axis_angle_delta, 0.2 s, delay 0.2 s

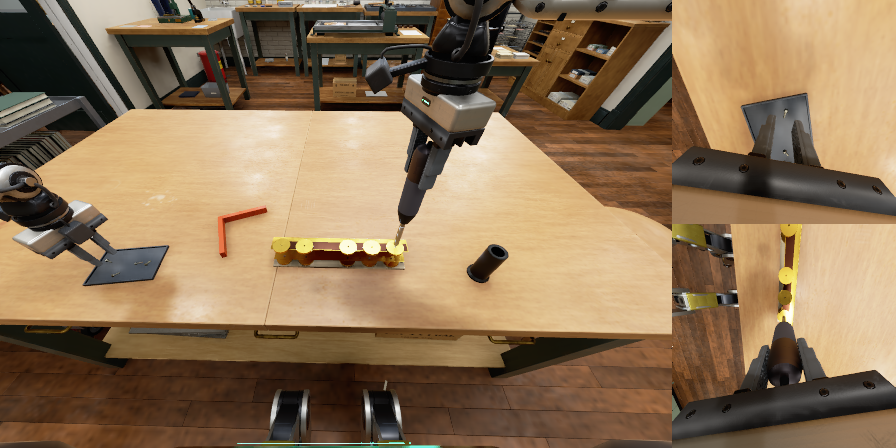R 414 -132 261, 0 0 -100, 97 26 0, 37. L 413 541 35, 0 0 -100, 95 -32 0, 24. Base. Head 0 48. Camera 119 0 469, 67 0 -74, 0 -100 0

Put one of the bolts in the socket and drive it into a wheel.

right position: 0.0 -0.1 -0.1; gripper: 2.7
left position: 0.0 0.0 0.0; rotation: -0.08 -0.78 -0.62 0.2
base: 0.0 0.0 0.0
head: 0.1 0.0
